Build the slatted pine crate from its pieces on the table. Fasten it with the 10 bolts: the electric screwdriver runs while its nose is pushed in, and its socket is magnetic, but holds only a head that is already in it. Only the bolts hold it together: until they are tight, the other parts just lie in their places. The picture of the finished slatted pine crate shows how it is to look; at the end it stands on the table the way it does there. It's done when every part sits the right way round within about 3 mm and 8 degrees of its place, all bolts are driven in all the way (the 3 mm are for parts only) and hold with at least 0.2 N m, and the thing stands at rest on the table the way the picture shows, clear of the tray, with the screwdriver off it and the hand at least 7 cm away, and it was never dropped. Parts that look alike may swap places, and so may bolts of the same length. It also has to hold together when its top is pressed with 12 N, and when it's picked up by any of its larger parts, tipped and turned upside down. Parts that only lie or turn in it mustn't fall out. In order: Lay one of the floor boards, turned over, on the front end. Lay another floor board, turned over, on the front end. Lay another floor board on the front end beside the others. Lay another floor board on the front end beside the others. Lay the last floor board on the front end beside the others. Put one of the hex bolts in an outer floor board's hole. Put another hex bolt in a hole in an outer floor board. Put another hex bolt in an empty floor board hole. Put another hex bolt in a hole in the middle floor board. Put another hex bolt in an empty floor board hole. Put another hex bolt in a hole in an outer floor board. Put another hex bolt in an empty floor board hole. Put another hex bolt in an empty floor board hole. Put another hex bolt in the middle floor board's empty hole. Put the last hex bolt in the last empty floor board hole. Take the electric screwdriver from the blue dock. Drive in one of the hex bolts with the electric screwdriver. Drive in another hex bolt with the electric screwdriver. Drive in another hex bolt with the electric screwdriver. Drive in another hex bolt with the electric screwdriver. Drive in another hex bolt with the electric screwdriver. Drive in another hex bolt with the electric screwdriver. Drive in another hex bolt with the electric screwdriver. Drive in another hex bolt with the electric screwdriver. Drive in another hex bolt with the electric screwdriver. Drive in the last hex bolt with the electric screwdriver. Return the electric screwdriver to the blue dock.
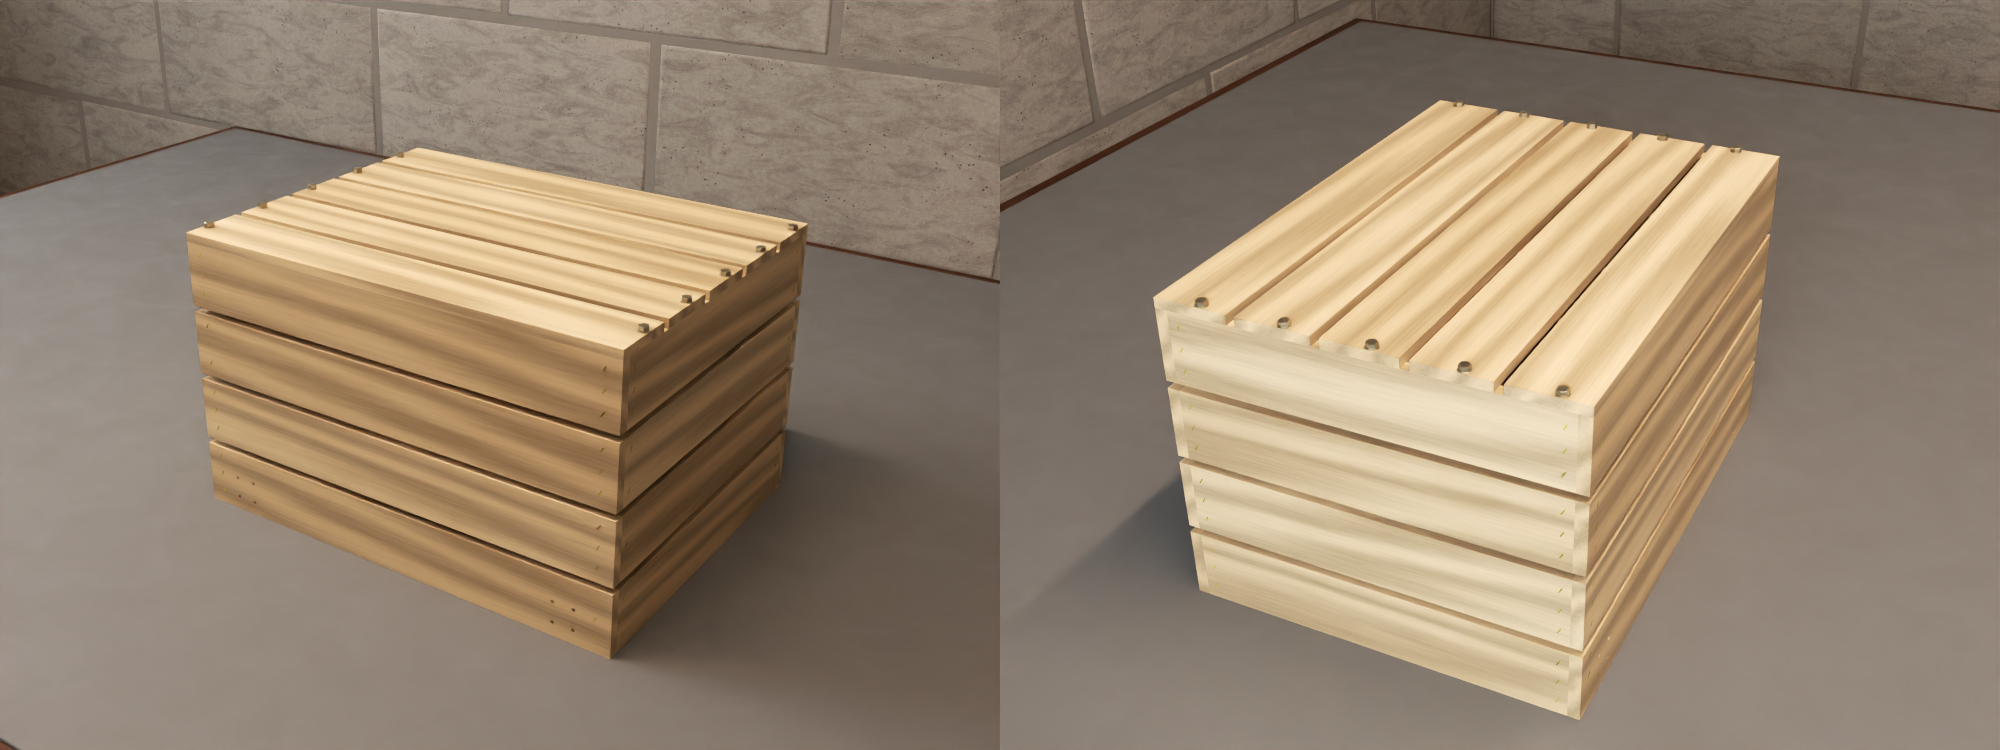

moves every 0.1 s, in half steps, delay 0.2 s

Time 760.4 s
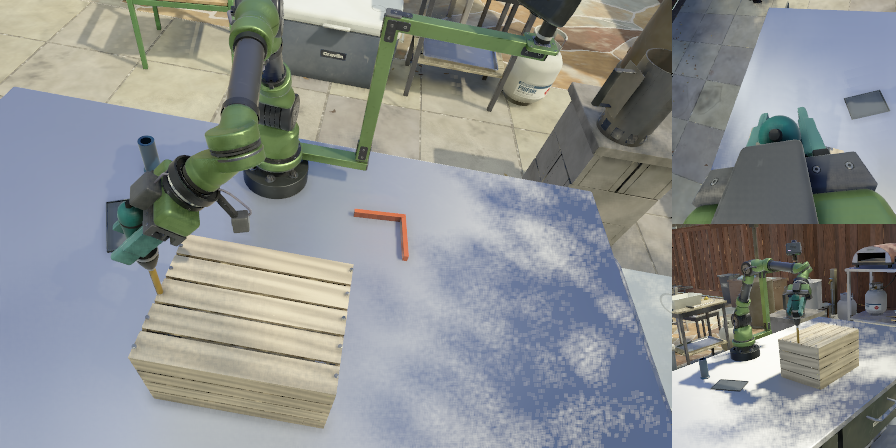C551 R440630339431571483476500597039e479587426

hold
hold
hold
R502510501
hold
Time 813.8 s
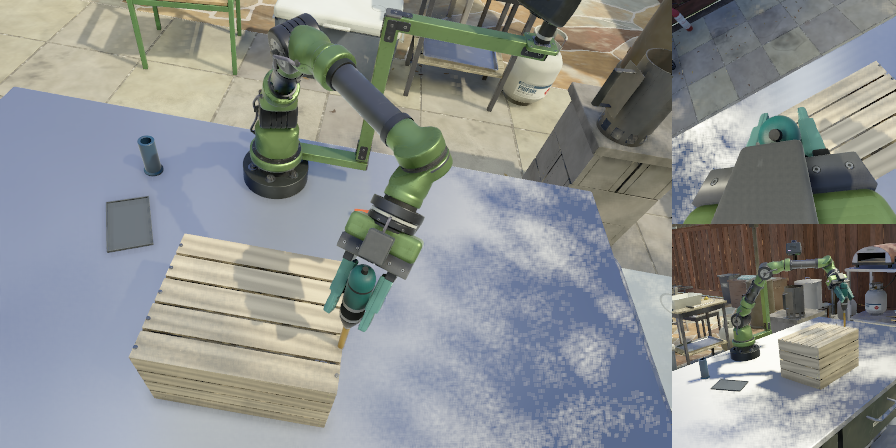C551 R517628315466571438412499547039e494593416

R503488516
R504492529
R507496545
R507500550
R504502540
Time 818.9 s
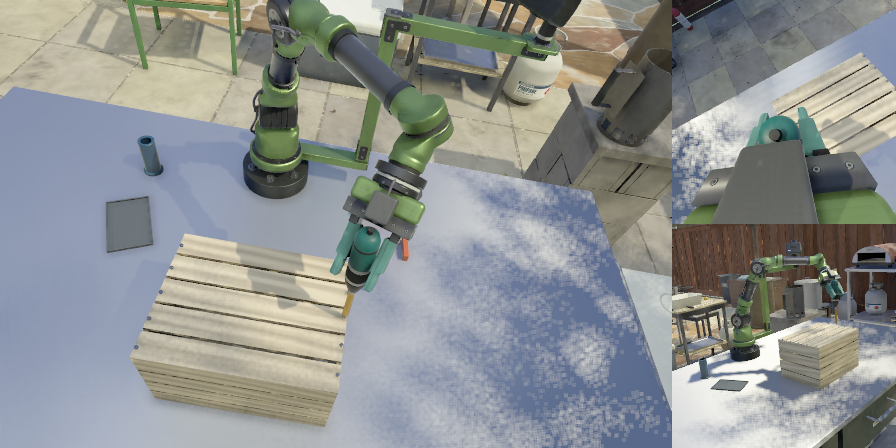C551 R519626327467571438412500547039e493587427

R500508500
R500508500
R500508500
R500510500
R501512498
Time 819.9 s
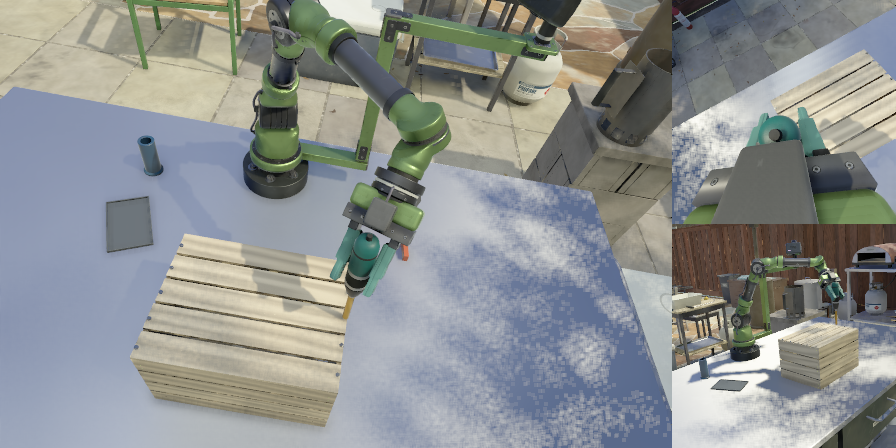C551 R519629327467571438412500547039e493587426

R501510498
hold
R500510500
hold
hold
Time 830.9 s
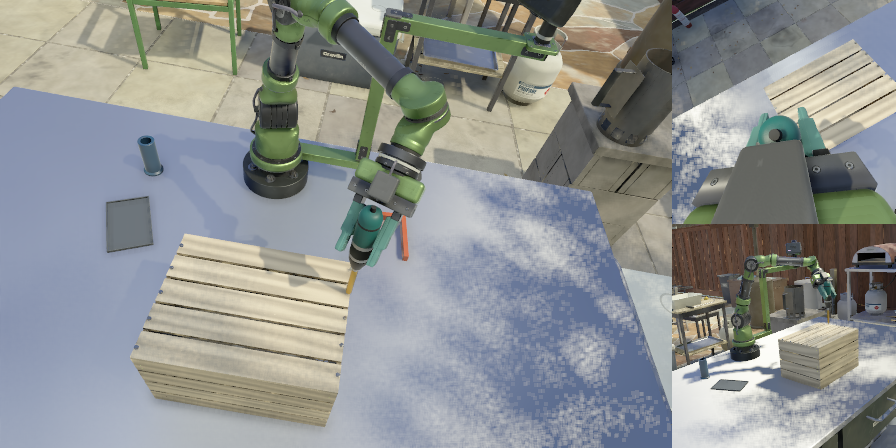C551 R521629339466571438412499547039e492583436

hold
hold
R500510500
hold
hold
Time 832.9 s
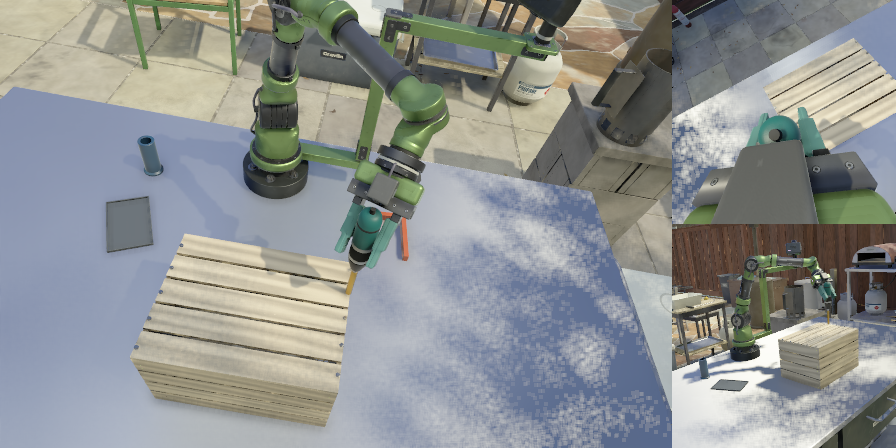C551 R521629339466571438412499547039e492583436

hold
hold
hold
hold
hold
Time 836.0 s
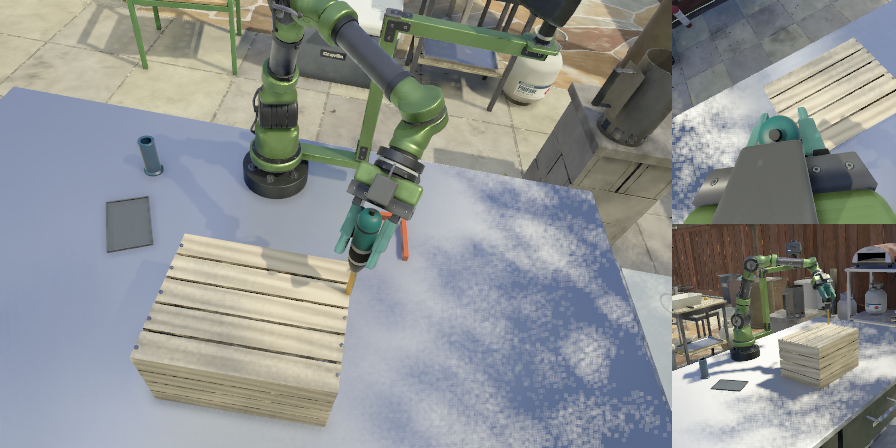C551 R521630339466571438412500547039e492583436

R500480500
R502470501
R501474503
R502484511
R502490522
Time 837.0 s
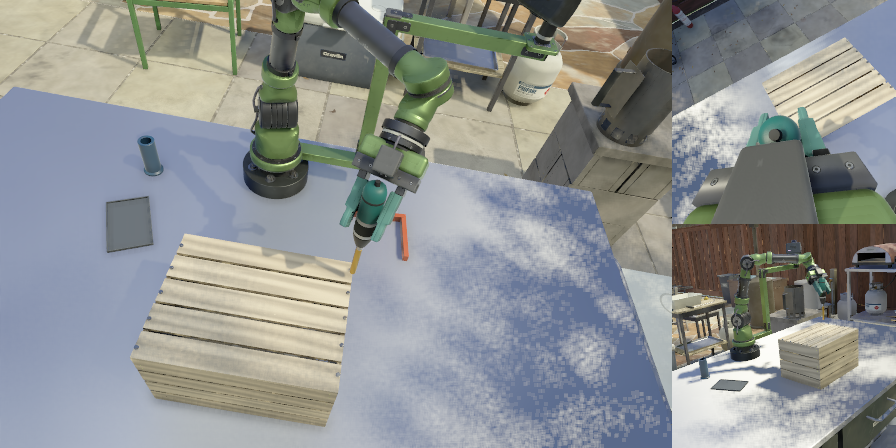C551 R522624348467571438412500547039e491581442

R500500504
hold
hold
hold
hold
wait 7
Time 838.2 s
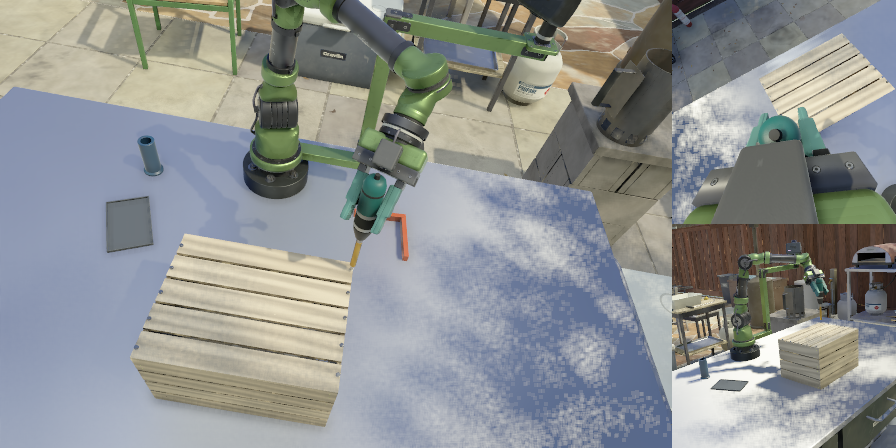C551 R522625351467571438412500547039e491581446

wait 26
R500504500
R500508500
R500510500
R499510502
R499508502
R500506500
R500506500
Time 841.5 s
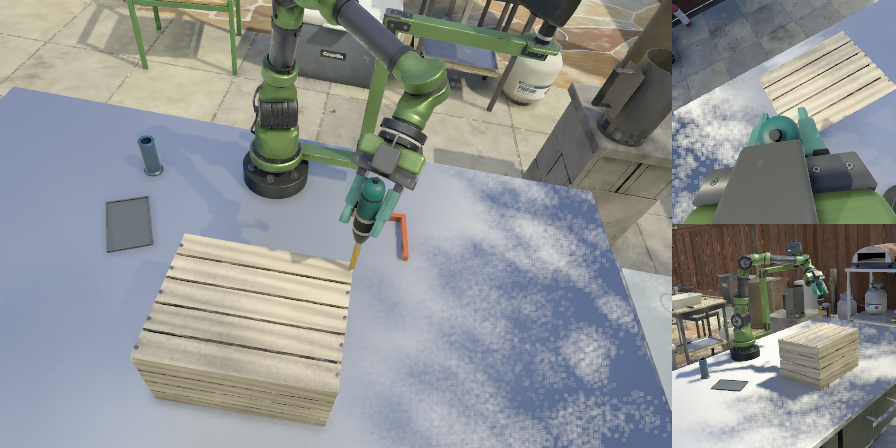C551 R522627351467571438412500547039e491581445

R502510501
R502512501
R502514501
hold
R502512501
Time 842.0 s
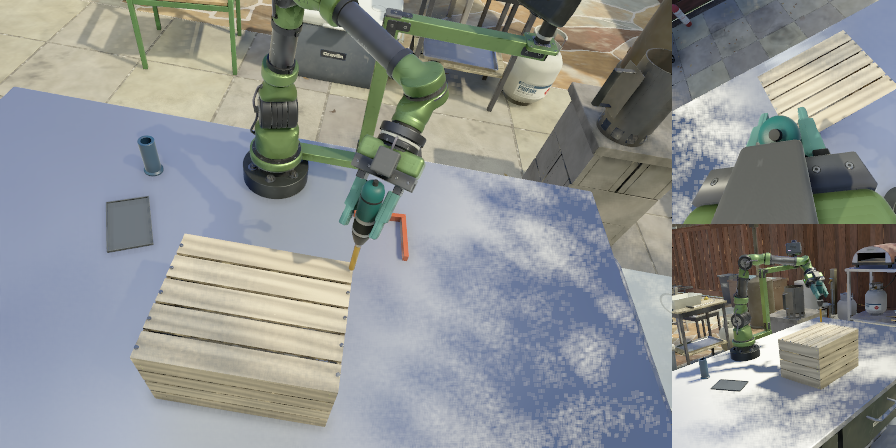C551 R522628351466571438412500547039e491581445

hold
R500512500
hold
hold
hold
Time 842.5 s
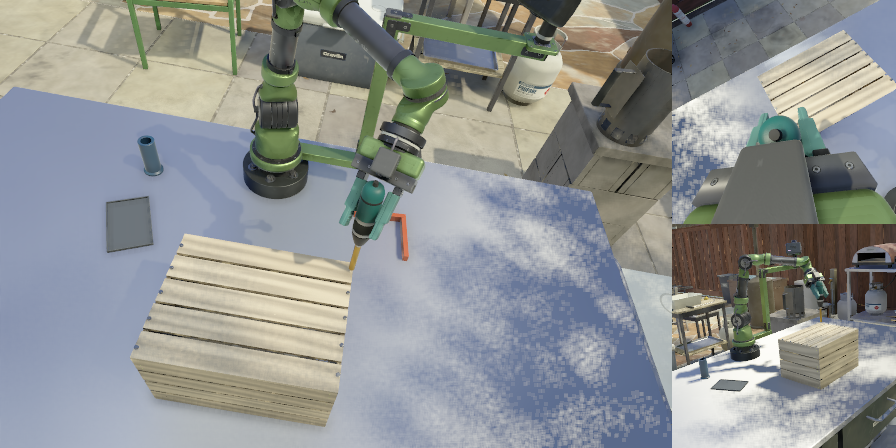C551 R522628351466570437412500547039e491581445

R502514501
hold
hold
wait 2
R500516500
hold
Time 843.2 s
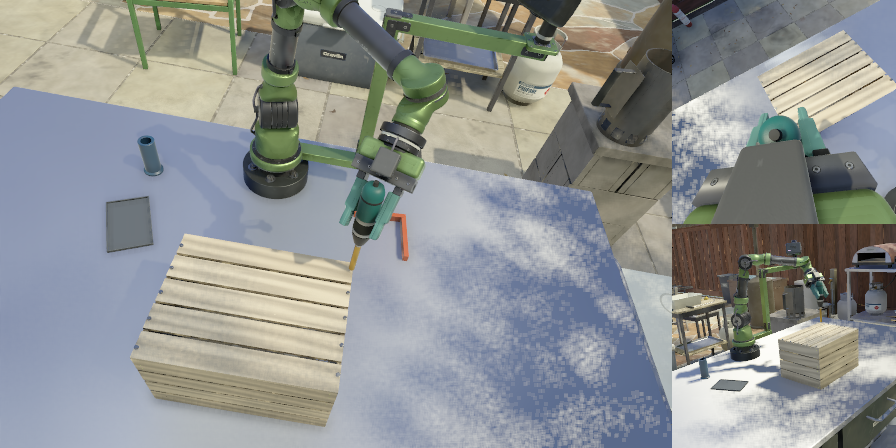C551 R522628351466570437412500547039e491581445

hold
hold
hold
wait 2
R500518500
hold
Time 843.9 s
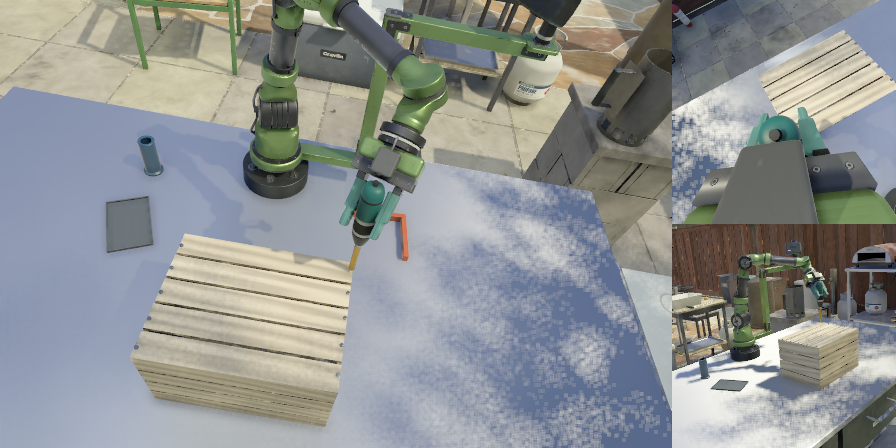C551 R522628351466570437412500547039e491581445

hold
hold
hold
hold
hold
R500520500
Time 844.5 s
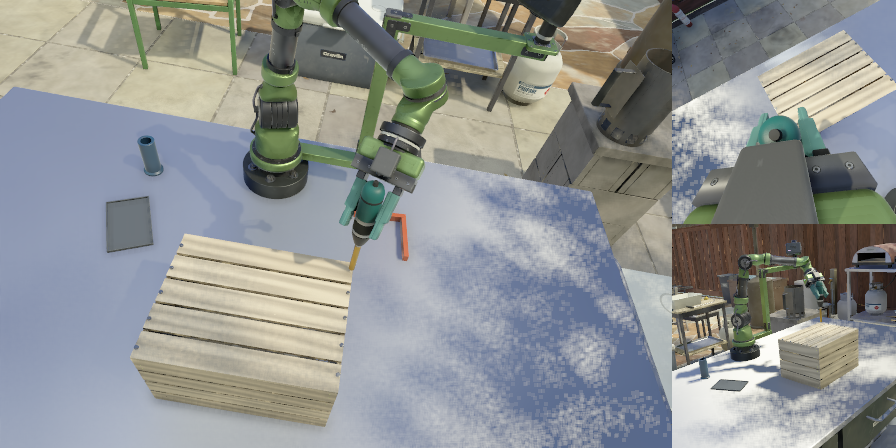C551 R522628351466570437412500547039e491581445

hold
hold
hold
hold
hold
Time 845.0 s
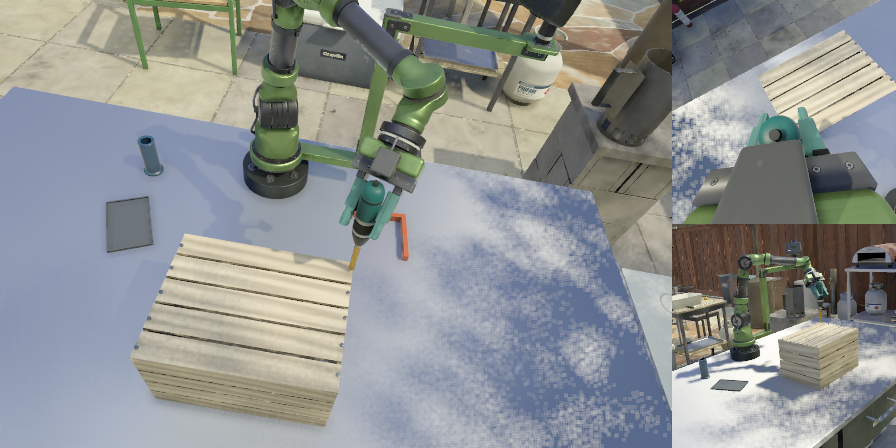C551 R522628351466570437412500547039e491581446

R500522500
hold
hold
R500498500500500500500
hold
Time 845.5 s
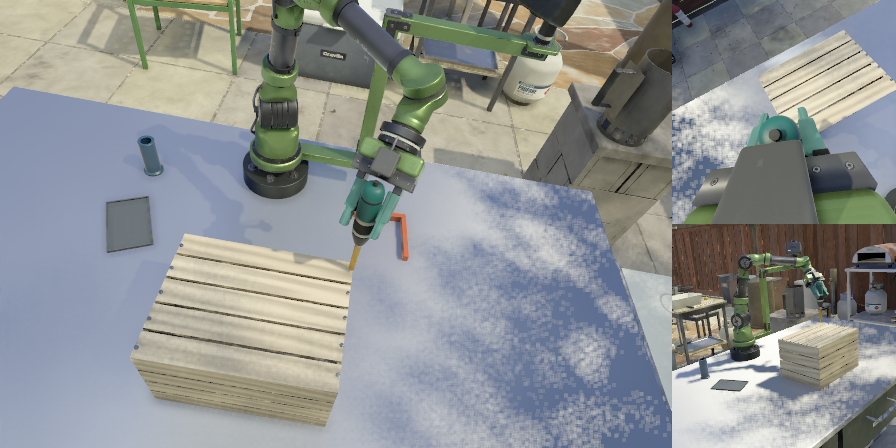C551 R522628351466570437412500547039e491581446

R500502500
hold
hold
hold
hold
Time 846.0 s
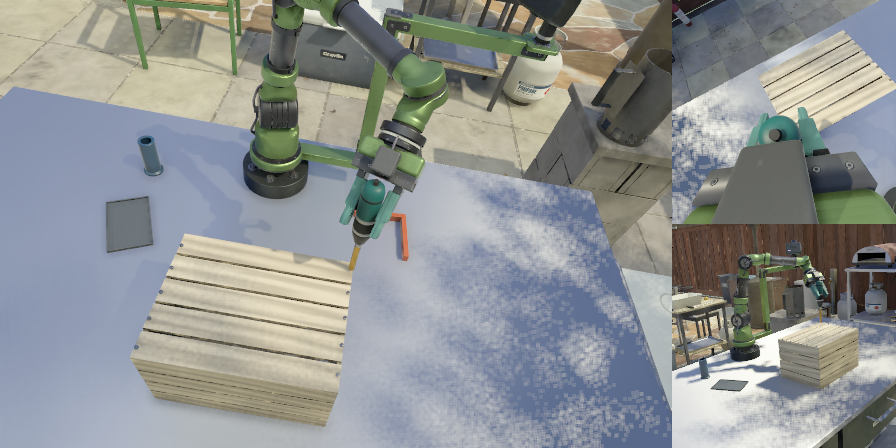C551 R522628351466570437412500547039e491581446

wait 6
R501504498
R501506498
R501508496
R501508496
R501506498
R502506501
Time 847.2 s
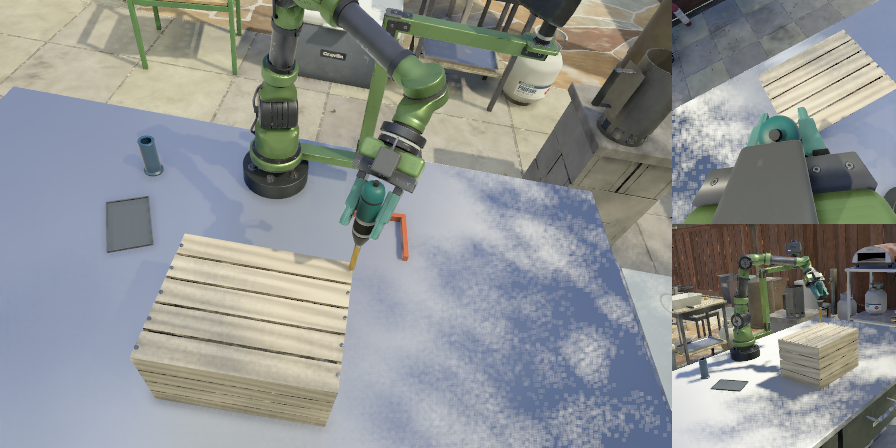C551 R523629351466571438412499547039e491581445

R500506500
hold
R499504497
R500504496
R501504496
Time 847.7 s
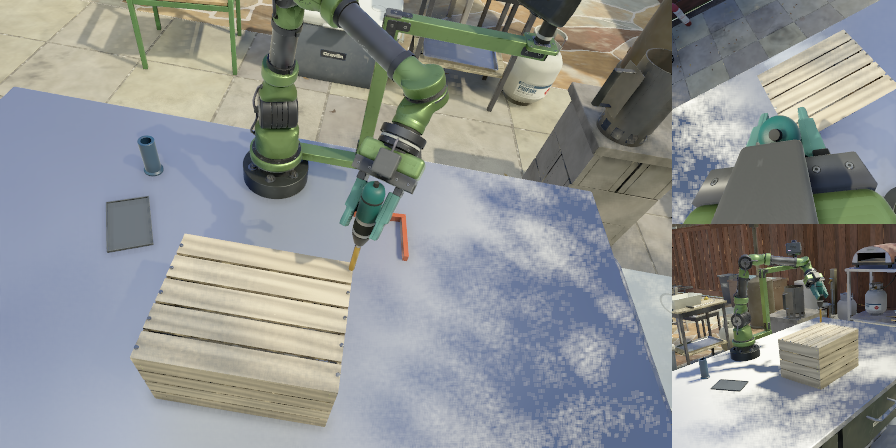C551 R523629351466570438412499547039e491581445

R503504499
R502504501
R499506502
R500508500
R501510498
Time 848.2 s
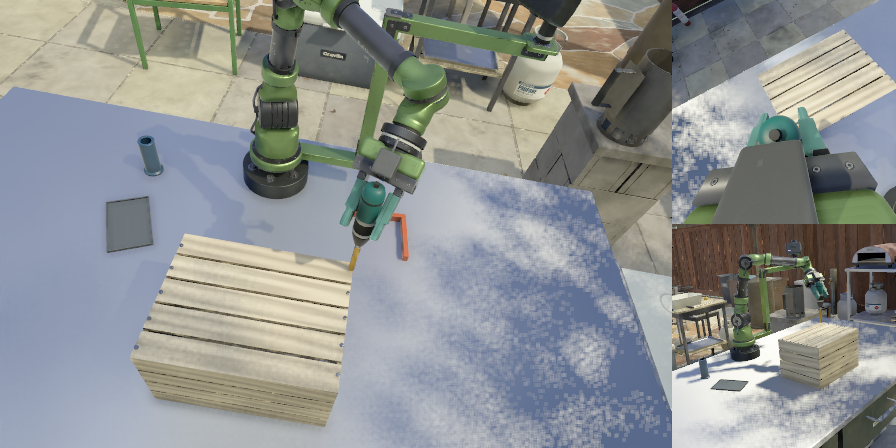C551 R523629351466570438412499547039e491581445

R501510496
hold
R501508498
hold
hold
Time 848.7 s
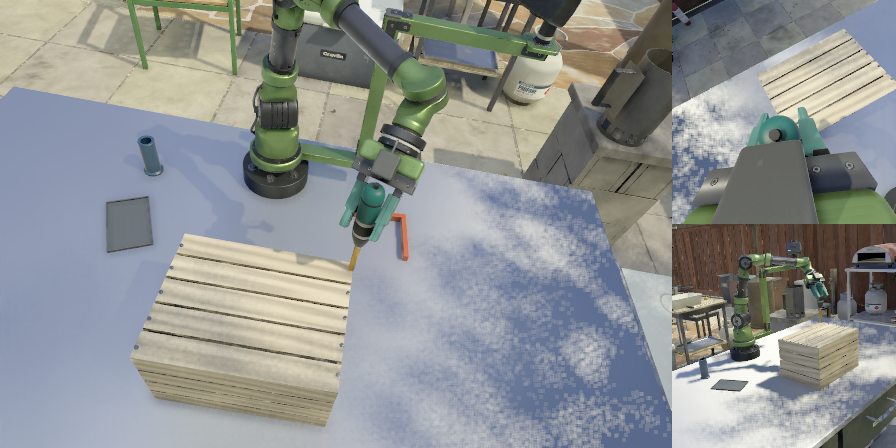C551 R523629351466570438412499547039e491581445

R501508498
hold
hold
hold
hold
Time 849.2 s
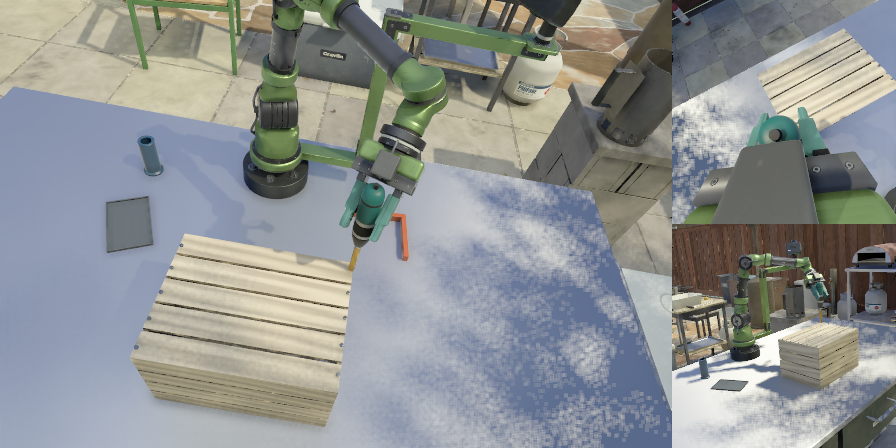C551 R523630351466570438412499547039e491581445

hold
R501508498
hold
hold
hold
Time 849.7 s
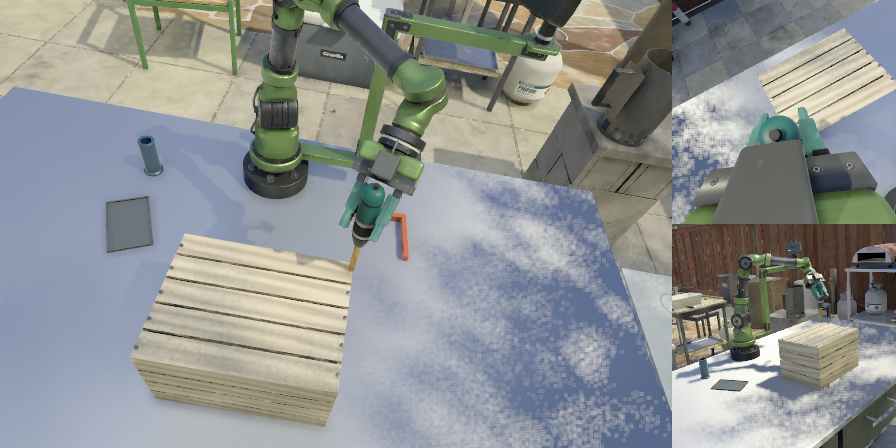C551 R523630351466570438412499547039e491581445

hold
hold
R500508500
hold
hold
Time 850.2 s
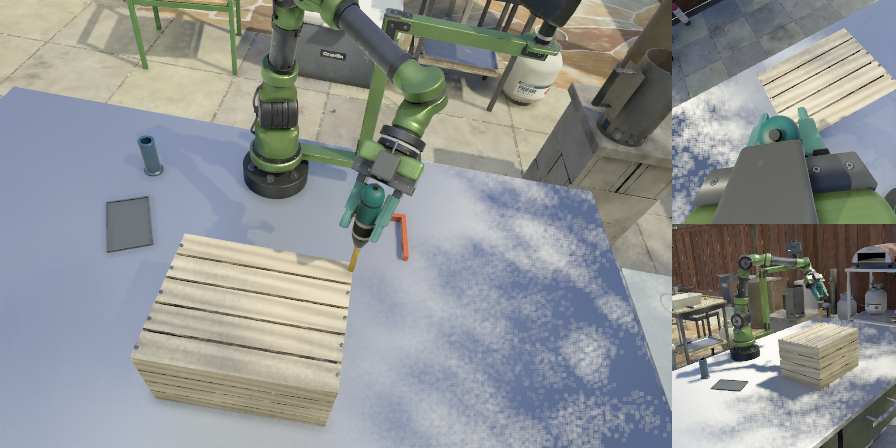C551 R523630351466570438412499547039e491581445

hold
hold
R501508498
hold
hold
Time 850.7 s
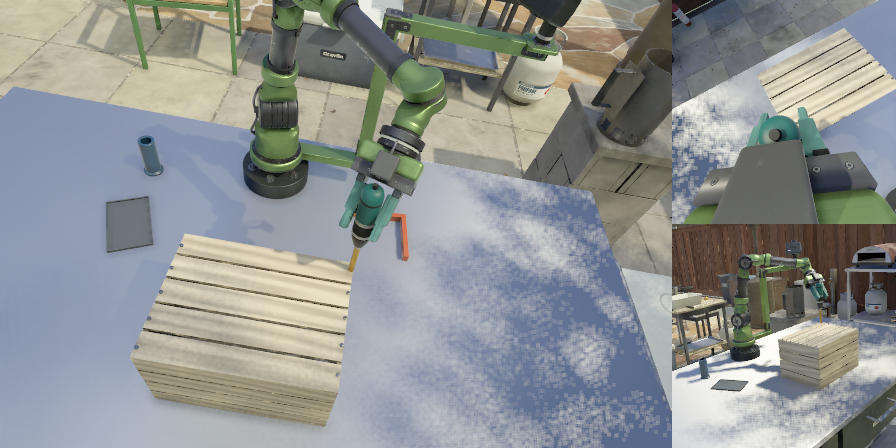C551 R523630351466570437412499547039e491581445

hold
R501508498
hold
hold
hold
hold
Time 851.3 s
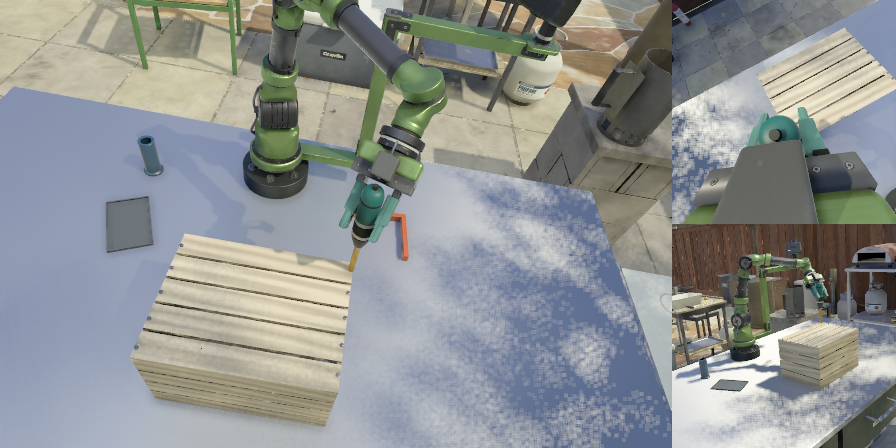C551 R523630351466570437412499547039e491581445

hold
R501510498
hold
hold
hold
hold
hold
R501512498
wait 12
R501506498
R501500498
R501490498
R501482498
R500476500
R500470500
R494478504500504500500
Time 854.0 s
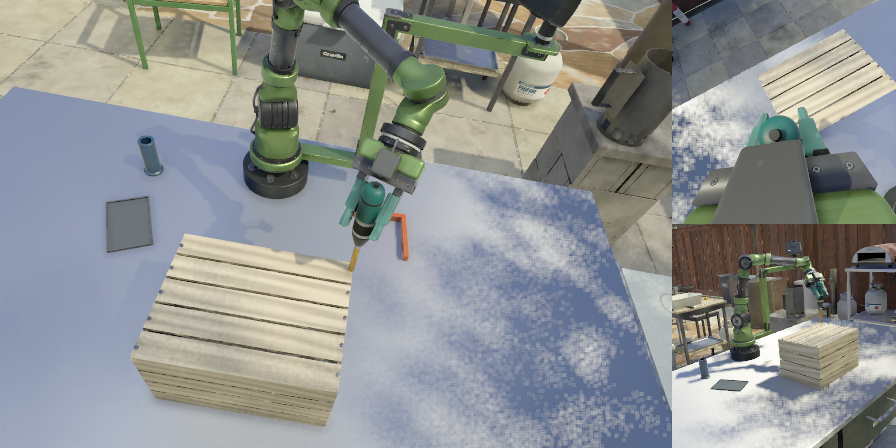C551 R523628351466570438412499547039e491581445

R485484511500508500500
R473484522500514500500
R456482531500522500500
R438480534500530500500
R420480536500536500500
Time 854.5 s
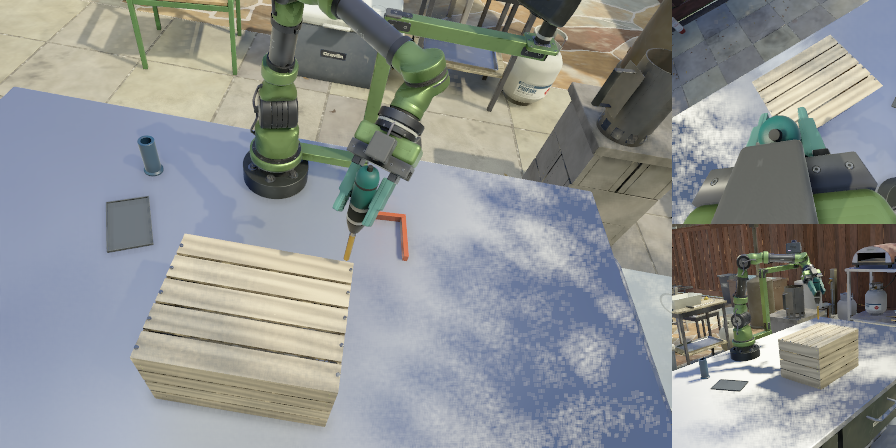C551 R518623354462570440416500554039e490580448

R406482533500540500500
R397486530500544500500
R392492526500544500500
R390496525500544500500
R391498528502544501500
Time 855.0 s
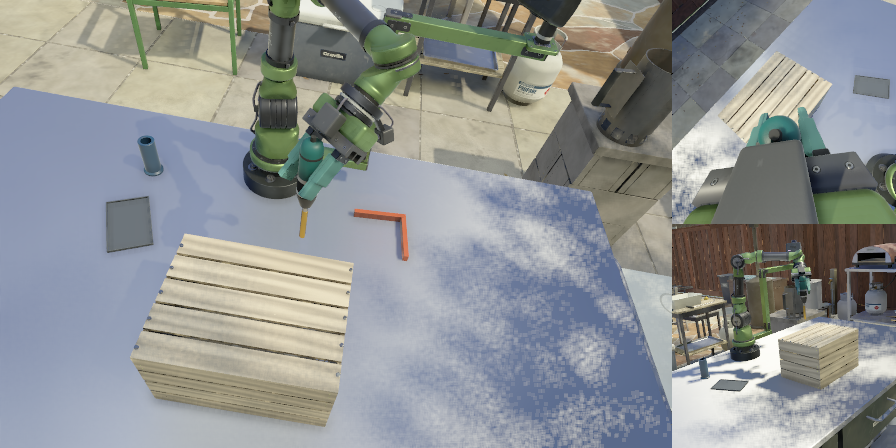C551 R495619363443570457440500580039e488579455

R396498534502544501500
R398498539499544502500
R400496546499544502500
R405498554500544500500
R409498560500542500500
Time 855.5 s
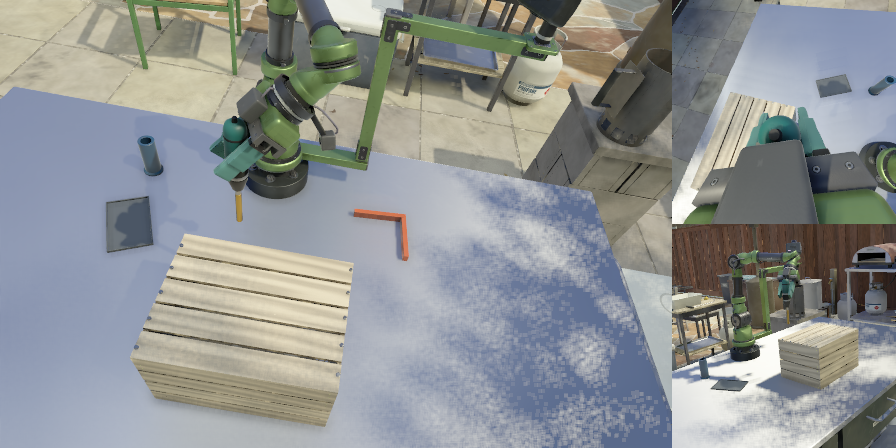C551 R466619372431570483476500597039e487579457

R413498566500542500500
R416498571500544500500
R422498578500544500500
R429498580500544500500
R438498586502542501500
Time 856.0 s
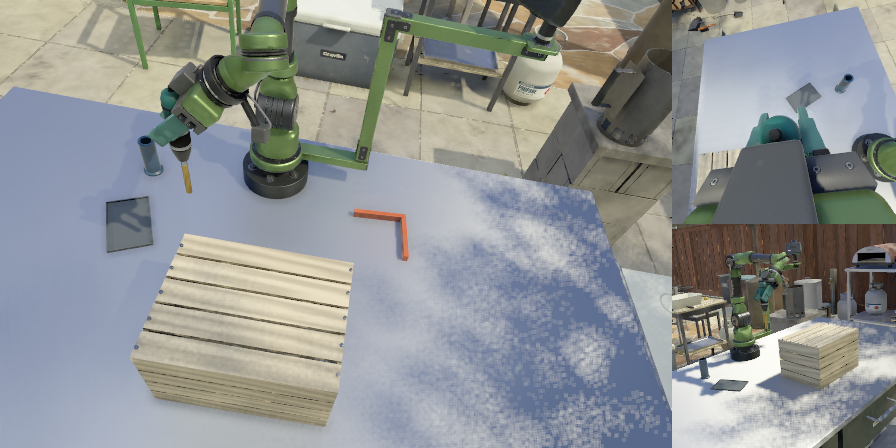C551 R442618389430570512516500599039e486579460

R444498592502542501500
R453498598500544500500
R458498600500544500500
R467498601500542500500
R475500602500542500500
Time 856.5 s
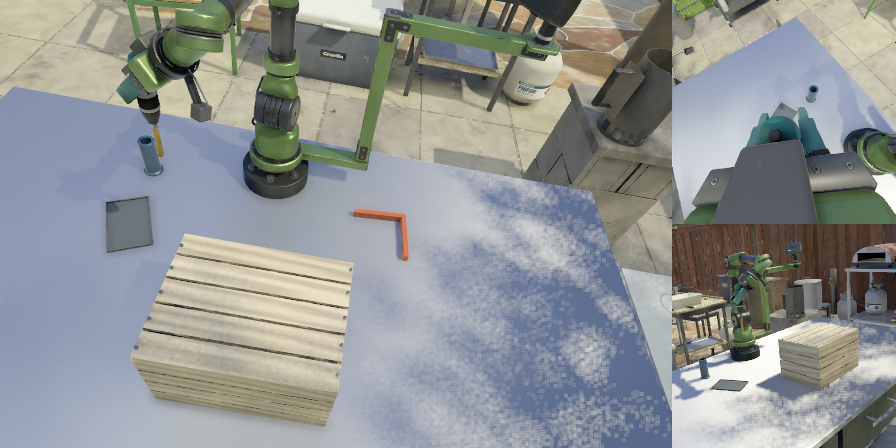C551 R426618414440570538554500584039e487580465

R479504601500540500500
R479510595500536500500
R475520585500528500500
R470532574500520500500
R464544561500512500500
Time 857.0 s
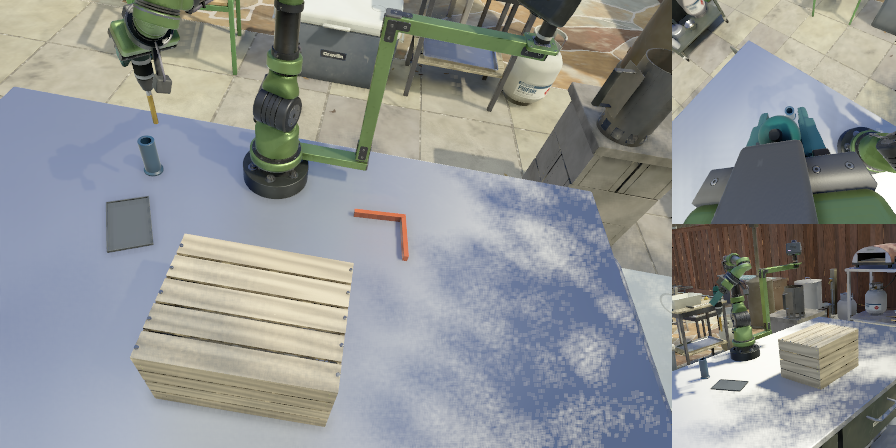C551 R420620441458570557580500560039e490580471

R458552550
R455556541500502500500
R457560535
R464560529
R471556521500498500500
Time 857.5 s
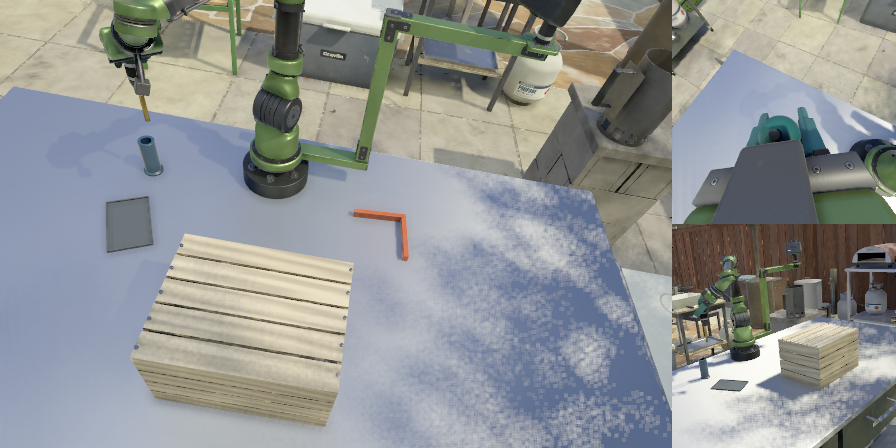C551 R409633456463570561585500552039e489580471

R481546512
R489536507
R497524503
R500516500
R501508498
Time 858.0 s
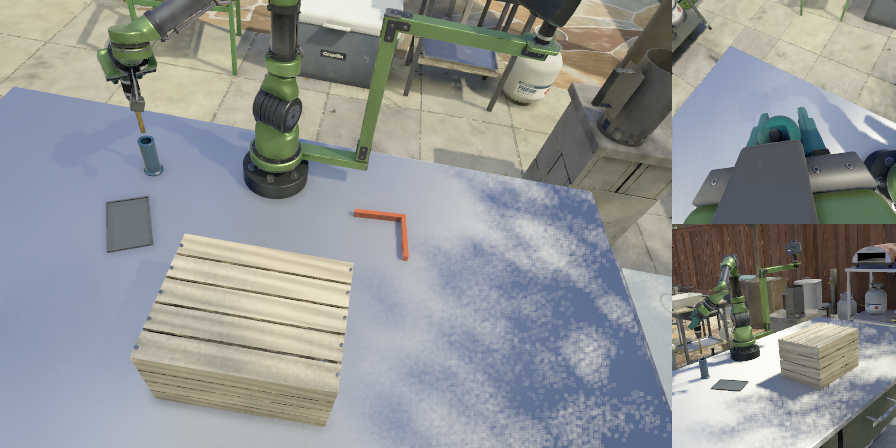C551 R403646461463570561585500553039e486580467

hold
hold
hold
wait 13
R500502500
R500506500
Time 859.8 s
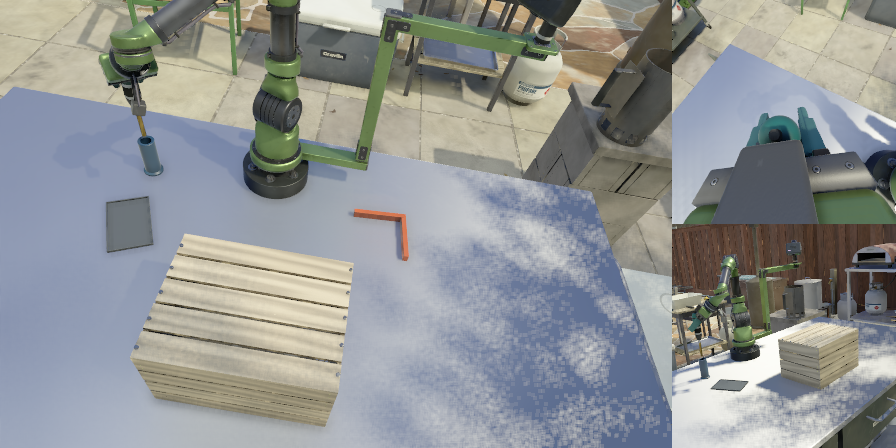C551 R403648461462570560585500553039e485580466

R500514500
R501520498
R501528498
R501534498
R500542500
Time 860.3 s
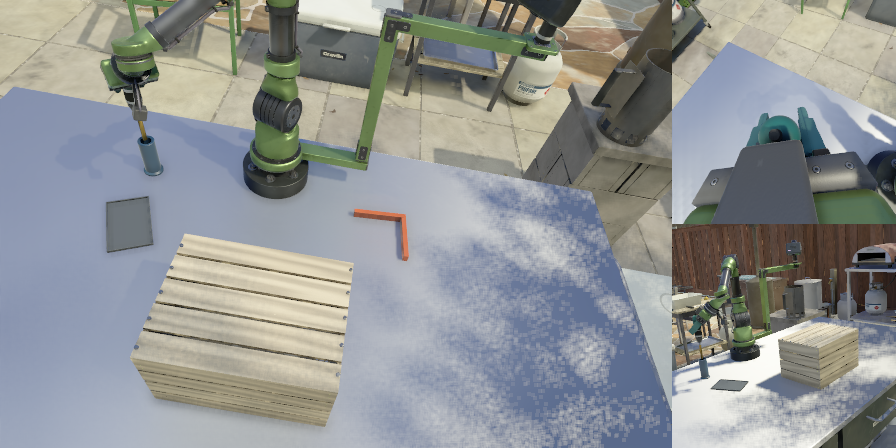C551 R403652461462570560585500553039e484579465

R500548500
R501550498
R503552499
R502548501
R502540501
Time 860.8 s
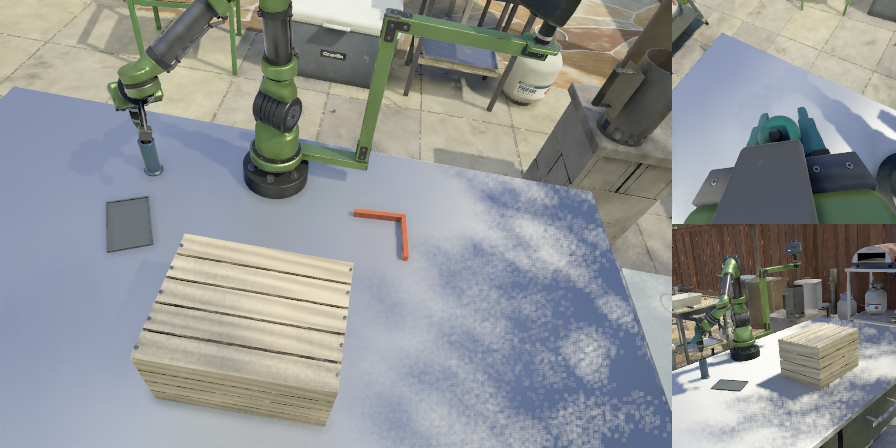C551 R403665461462570561585500553039e480579458

R500530500
R500520500
R500512500
R501506498
R501504498
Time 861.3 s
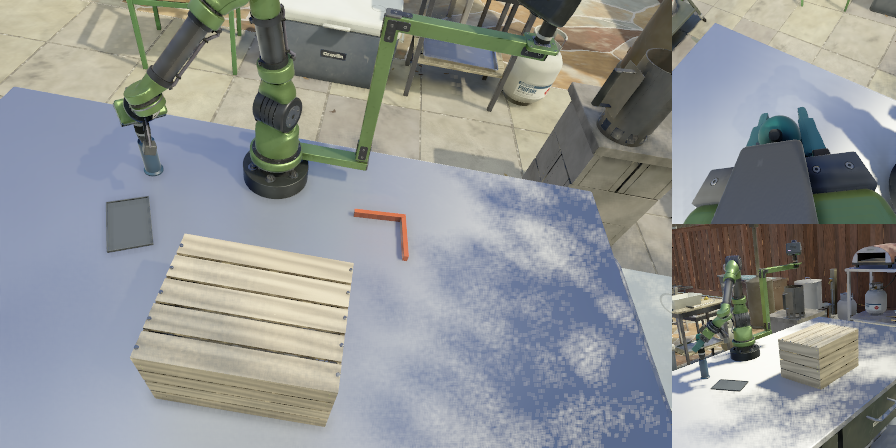C551 R403674461462570560585500553039e476580451

hold
R501500498
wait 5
R501500498
R501504498
R501506498500500500527
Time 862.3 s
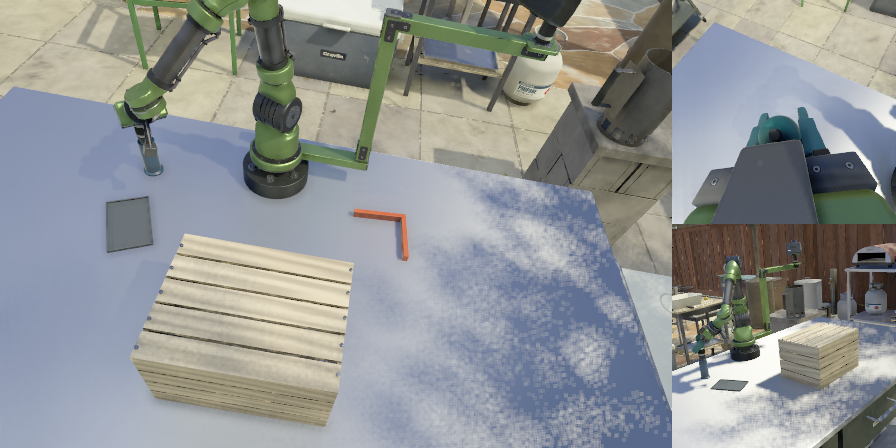C551 R403674461462570561585500553039e475580450

hold
hold
hold
R500500500498500499500
hold
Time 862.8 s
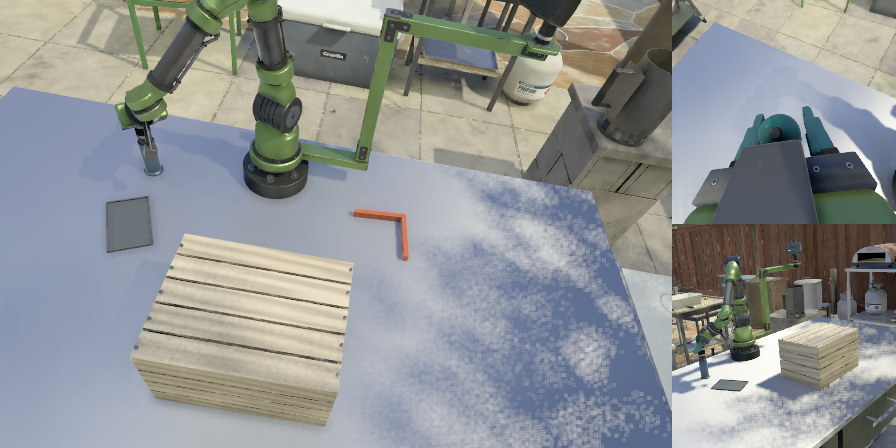C551 R403675461462570561585500553059e475581450

R501498498
R505492493
R510484485
R517474477
R520462469
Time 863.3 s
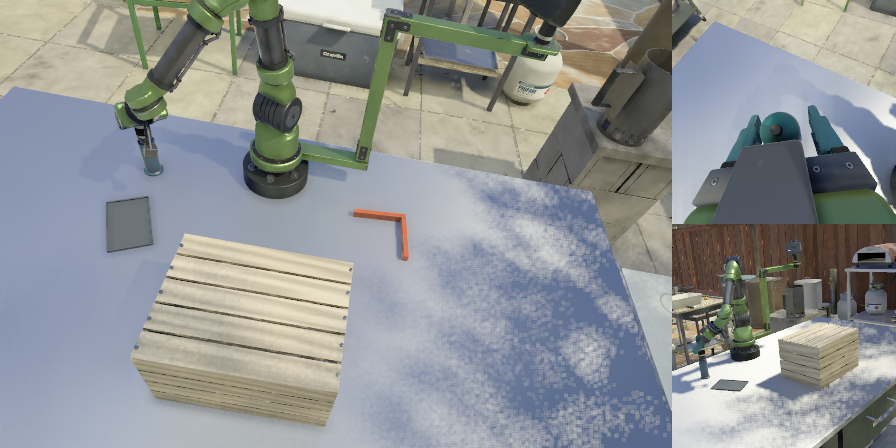C551 R404674460462570561585500553066e475580450

R523454462
R525452462
R521456467
R515464476
R509474486
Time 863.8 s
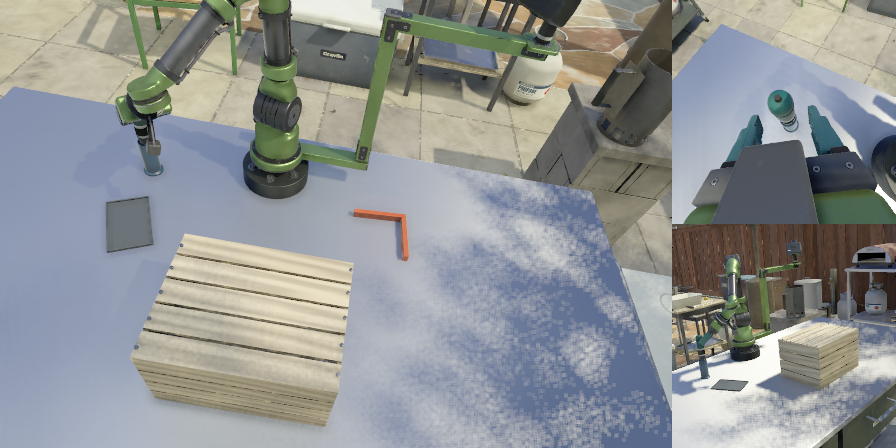C551 R410663451462570560585500553066e480579457

R504484495
R501492498
hold
hold
hold
